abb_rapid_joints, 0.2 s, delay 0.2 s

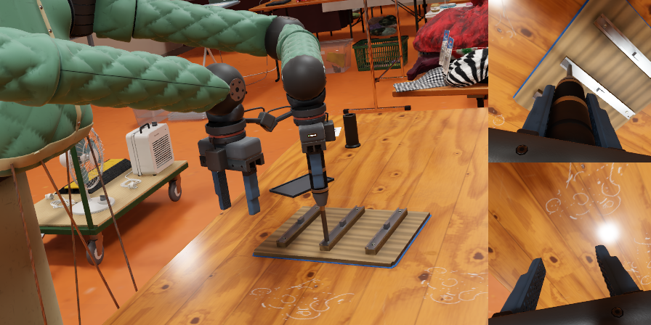R joints 96 48 -113 119 -96 71 0, 659 -192 201, 0 0 -100, 94 -34 0, 60. L joints 69 33 -83 104 72 -90 -89, 728 45 163, 0 1 -100, -34 94 1, 35. Torso joints 761. Camera 1190 -1274 635, -41 87 -29, 91 38 -15
T_ROB_R: MoveAbsJ [95.9,48.3,-113.1,118.6,-96.3,71.4,0.5], vmax, fine, tool0;
T_ROB_R: g_MoveTo 59.7;
T_ROB_L: MoveAbsJ [69.3,32.7,-82.8,104.1,71.7,-90.1,-89.4], vmax, fine, tool0;
T_ROB_L: g_MoveTo 34.8;
Set_torso [761.3];

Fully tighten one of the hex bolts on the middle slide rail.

T_ROB_L: MoveAbsJ [69.0,32.7,-83.0,104.0,71.3,-89.7,-89.5], vmax, fine, tool0;
T_ROB_L: g_MoveTo 0.0;
